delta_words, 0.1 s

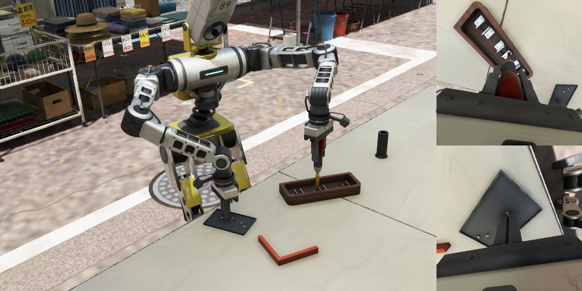R -31 912 1362, 0 100 0, -41 0 91, 2. L 289 766 1467, 1 100 -1, -64 0 -77, 34. Base. Camera 930, -3 43 90, 100 6 0

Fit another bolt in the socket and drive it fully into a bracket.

R right 2 up 11 away 1 ccw 3 open 2 L right 1 down 7 tipaway 0 close 10 B500500500
